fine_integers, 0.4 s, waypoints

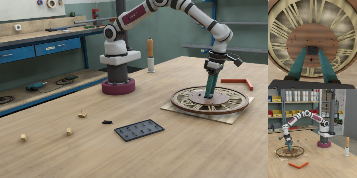R 463 71 51, -17 -2 -98, 9 -100 1, 37. Camera 939 -892 428, -65 69 -31, 74 67 -6
46263,7122,5117,31138,1324,-2702,3675

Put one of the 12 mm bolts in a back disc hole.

46516,4882,8177,33091,1359,-2382,3675
